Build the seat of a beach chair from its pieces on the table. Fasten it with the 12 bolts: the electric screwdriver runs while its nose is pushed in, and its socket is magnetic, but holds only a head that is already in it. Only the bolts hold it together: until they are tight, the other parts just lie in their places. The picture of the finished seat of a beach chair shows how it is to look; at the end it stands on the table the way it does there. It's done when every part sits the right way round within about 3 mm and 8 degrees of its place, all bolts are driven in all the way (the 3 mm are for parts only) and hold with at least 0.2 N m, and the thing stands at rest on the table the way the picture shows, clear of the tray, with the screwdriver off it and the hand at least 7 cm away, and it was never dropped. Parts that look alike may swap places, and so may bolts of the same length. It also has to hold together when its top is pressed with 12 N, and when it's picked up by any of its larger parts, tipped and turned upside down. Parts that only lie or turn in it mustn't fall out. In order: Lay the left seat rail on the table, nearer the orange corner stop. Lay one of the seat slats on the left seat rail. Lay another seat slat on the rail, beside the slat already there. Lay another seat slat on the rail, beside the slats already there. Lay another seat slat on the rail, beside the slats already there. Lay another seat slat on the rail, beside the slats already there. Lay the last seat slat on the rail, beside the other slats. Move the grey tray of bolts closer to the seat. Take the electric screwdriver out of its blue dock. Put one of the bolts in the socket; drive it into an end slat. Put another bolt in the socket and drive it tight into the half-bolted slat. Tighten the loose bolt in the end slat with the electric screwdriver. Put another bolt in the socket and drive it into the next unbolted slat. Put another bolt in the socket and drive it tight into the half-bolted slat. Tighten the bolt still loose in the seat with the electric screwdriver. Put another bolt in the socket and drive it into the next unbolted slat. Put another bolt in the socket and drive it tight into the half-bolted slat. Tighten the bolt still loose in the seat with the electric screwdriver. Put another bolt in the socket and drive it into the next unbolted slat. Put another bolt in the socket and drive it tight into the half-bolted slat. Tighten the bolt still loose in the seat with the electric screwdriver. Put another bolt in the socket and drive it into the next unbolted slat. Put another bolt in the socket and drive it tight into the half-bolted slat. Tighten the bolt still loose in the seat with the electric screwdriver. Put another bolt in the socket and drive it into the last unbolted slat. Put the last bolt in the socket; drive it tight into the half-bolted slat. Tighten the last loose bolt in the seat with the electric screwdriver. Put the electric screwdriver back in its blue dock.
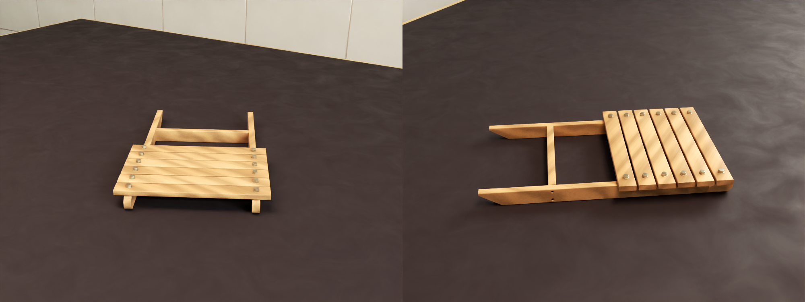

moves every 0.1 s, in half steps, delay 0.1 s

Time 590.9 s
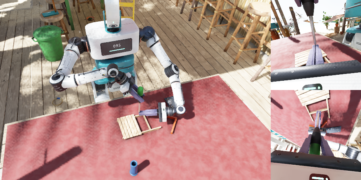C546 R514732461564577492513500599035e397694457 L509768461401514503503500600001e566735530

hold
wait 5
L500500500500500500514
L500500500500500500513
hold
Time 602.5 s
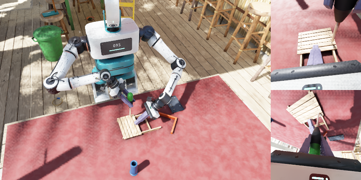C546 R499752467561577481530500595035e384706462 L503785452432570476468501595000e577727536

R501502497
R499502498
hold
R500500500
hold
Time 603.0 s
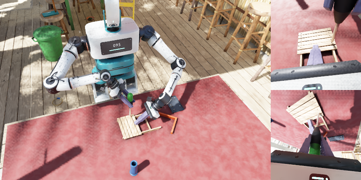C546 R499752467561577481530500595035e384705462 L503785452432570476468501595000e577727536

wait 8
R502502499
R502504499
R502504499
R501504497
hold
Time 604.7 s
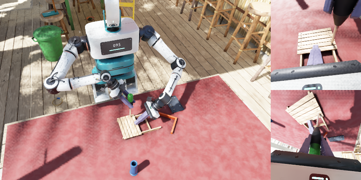C546 R499754467561577481530500595035e384706462 L503785452432570476468501595000e577727536

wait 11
R501502497
R501504497
R502506499
R502508499
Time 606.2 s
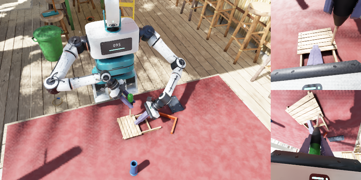C546 R499754467561577481530499595035e384706462 L503785452432570476468501595000e577727536

hold
R501508497
hold
R499508498
hold
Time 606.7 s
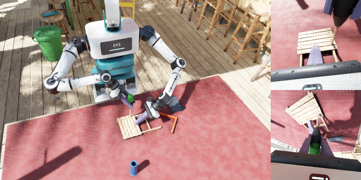C546 R499754467561577481530500595035e384706462 L503785452432570476468501595000e577727536

R501510497
hold
R502510499
hold
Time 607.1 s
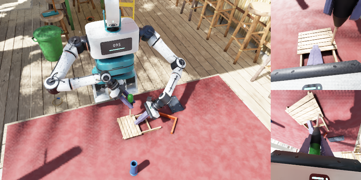C546 R499755467561577481530499595035e384706462 L503785452432570476468501595000e577727536

hold
R499510498
hold
hold
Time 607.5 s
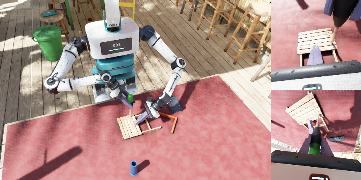C546 R499755467561577481530500595035e384707462 L503785452432570476468501595000e577727536

hold
hold
hold
hold
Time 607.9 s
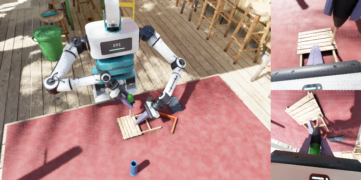C546 R499755467561577481530500595035e384707462 L503785452432570476468501595000e577727536

R501508497
R501504497
R501500497
R501500497
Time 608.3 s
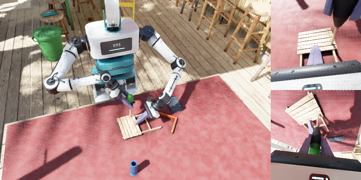C546 R499755467561577481530499595035e384707462 L503785452432570476468501595000e577727536

hold
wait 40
R500500500
R500494500
R500486500
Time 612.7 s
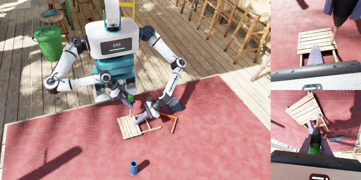C546 R499755467561577481530500595035e384707462 L503785452432570476468501595000e577727536

R502466499
R501450497500502500500 L502520508
R497442490501508502500 L502518508
R492440482501516502500 L501512506
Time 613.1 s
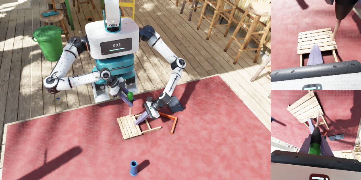C546 R499748467561577481531500595035e384703461 L503785452432570476468501595000e577727536

R487444473502528504500e517462489 L500502504
R483450466502538504500 L502488504
R481450460501542502500 L509470504503498496500
R480452459500544500500 L524462510506496494500
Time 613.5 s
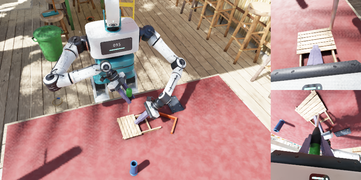C546 R496736461554579470549499587035e388696459 L503784453433571478468500595000e578726536

R481454460497544499500 L548472524512492489500
R483458466496538497500 L570488537518486483514
R488468475496528497500 L584498545521484479507e541460528
R491480484496518497500e510482497 L588504548521482477500
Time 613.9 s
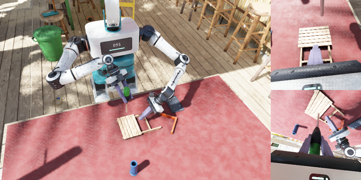C546 R492726452542578454574499567035e394690457 L513779458441578480462495592000e584719540

L592506547521480477500
L595506548520480478494
L594506551519480476500
R500498500 L592504552519480476505
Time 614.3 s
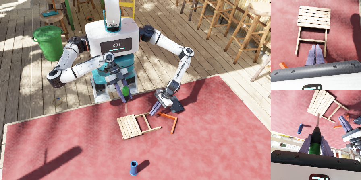C546 R491724450539577449579499561035e395688457 L533779469458589485447489584004e591711548

L594504551518478474500
L596504550515478473500
L596504550513478474500
L593504549513478474500
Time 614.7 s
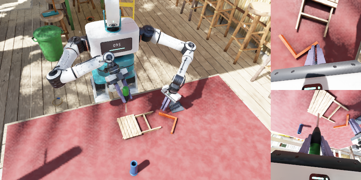C546 R491724450539577450579499561035e395688457 L553780480477597492431490572008e595705556

L589506545512478475500
L579512539511482478505
L555522529507488484500
L532530517504492491500
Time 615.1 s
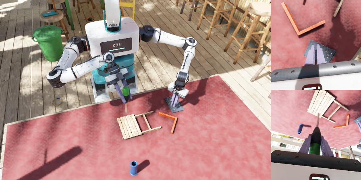C546 R491724450539577450579499561035e395688457 L573782491496600498420498559008e597702563

L513528507502496495500
L503520501e500500496
hold
hold
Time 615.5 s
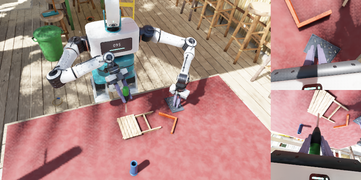C546 R491724450539577450579500561035e395688457 L577787493500600500417500556013e597703564

L498500501
L498500501500500500503
hold
L500500500
L500500500500500500494
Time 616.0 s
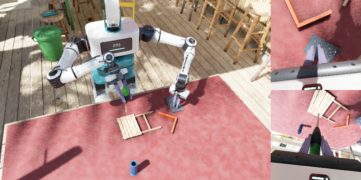C546 R491724450539577450579499561035e395688457 L577787493500600500417500556016e597703563

hold
hold
hold
hold
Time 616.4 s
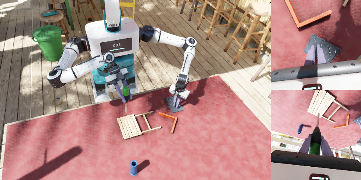C546 R491724450539577450579500561035e395688457 L577787493500600500417500556010e597703563

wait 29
L499502498
L496504493
L491508489
L491510487
L491510489
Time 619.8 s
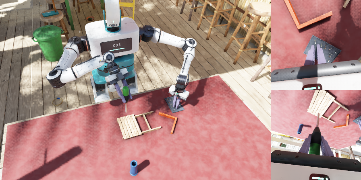C546 R491724450539577450579500561035e395688457 L576788491500600500417500556010e596704562

L497512495
L500512500
L500512500
L500510500
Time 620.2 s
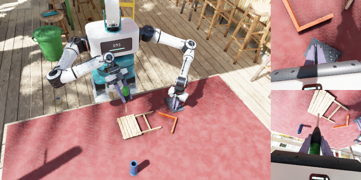C546 R491724450539577450579500561035e395688457 L575791490500600500417500556010e596705560

L500506500
L500502500501500502490
hold
hold
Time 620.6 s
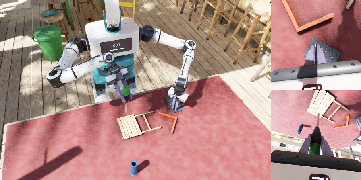C546 R491724450539577450579499561035e395688457 L575792490500600500417500556010e596706560

hold
hold
hold
L500498500
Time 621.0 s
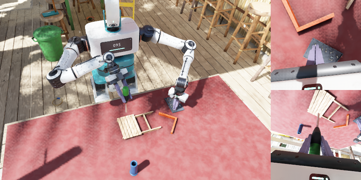C546 R491724450539577450579499561035e395688457 L575792490500600501417499556002e596706560

L500490500
L495476498496502502500
L483464494493504508500
L464462484489506517500
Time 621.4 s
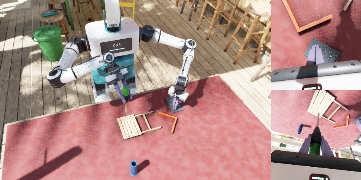C546 R491724450539577450579499561035e395688457 L574789489498600499418499557002e596705560

R501500502 L437470473481510531500
R508500502 L419478465472512541500
R523502508 L408480462468514545500
R536504512 L403478460464514547500
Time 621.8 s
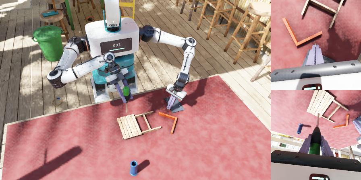C546 R493724450539577450579499561035e396688456 L560782483474595483424490564002e597703565

R553506517 L403478460463512545500e499510519
R562506521 L405476461461512545500
R564506522500500500500 L405476461459512546500
R558506518 L406476463458510544500
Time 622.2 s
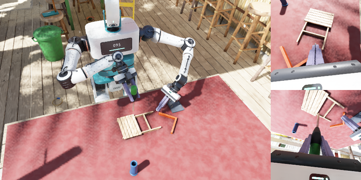C546 R504726454539577450579500561035e409688456 L539777474443573463435487575002e596706568

R542504514 L409474463457508542500
R525500509 L412472464459508541500
L414472465460506540500
L425474471462504535500
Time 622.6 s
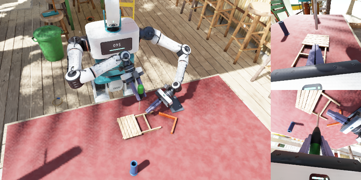C546 R513727457539577450579500561035e419689457 L519772466422538450444493582002e591721568

L447480479471500525500
L468488488482500517500
L486496496
L496500500498500501500
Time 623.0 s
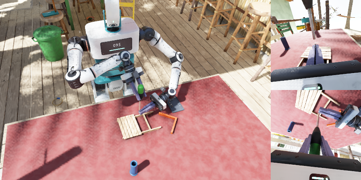C546 R513727457539577450579500561035e419689457 L509769461417514446445499584002e580736568

hold
hold
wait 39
R500502500
R498506501
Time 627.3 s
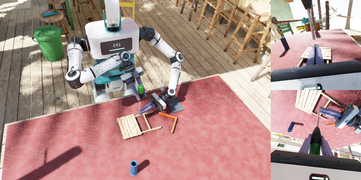C546 R512727457539577450579500561035e419689457 L509769461417514446445500584002e580737568

R499512503
R497514504e500500500
R499512503 Le500502500
R498506501 L500498500
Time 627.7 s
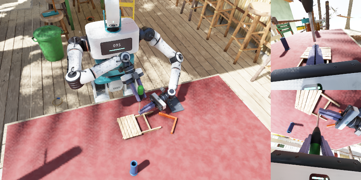C546 R512730457539577450579500561035e419690457 L509769461417514446445500584002e580738568

R498504501
R500508500
hold
R501500502500498500500
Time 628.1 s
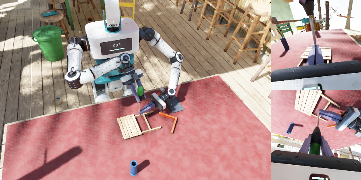C546 R512731457539577450579500561035e419690457 L509769461417514446445500584002e580737568

R501500502500488500500 L500498500500506500500
R502500504500476500500 L500498500500514500500
R502500504500470500500 L500498500500520500500
R503500505500470500500 L498498501500524500500
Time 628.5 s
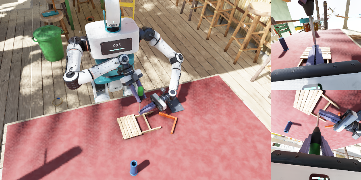C546 R513732458544577453573500568035e415690456 L509769461414514450450500586002e580737565

R503498505500468500500 L500500500500524500500
R503498505501468502500 L500500500500524500500
R503498505501468502500 L498500501499524498500
R503498505500468500500 L500500500499524498500
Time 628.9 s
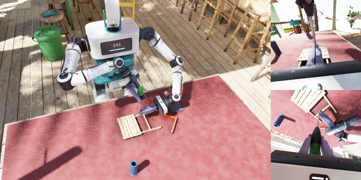C546 R513732459554577465555500584035e407692456 L509768461407514467467500594001e578737555

R503498505502468499500 L500500500500524500500
R501498506500468500500 L500502500502524499500
R501498506500468500500 L500500500502524499500
R501498506502468499500 L500500500500524500500
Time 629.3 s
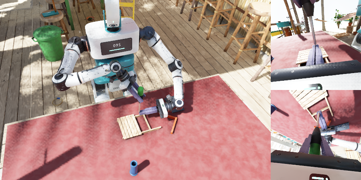C546 R514732460560577479532500595035e400693456 L509768461402514485485500599001e574736543

R500498504500474500500 L500500500499522498500
R500500504500484500500 L500500500499518498500
L498500501500510500500
hold
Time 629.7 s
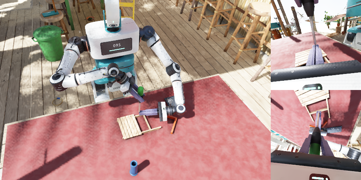C546 R514732461563577491514500599035e398694457 L509768461401514502502500600001e568733530

hold
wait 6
L500500500500500500514
L500500500500500500512
hold
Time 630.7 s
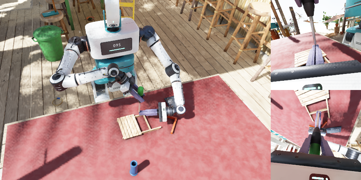C546 R514732461563577491514500599035e398694457 L509769461401514503503500600002e567733529

hold
hold
R493498499
R486498499
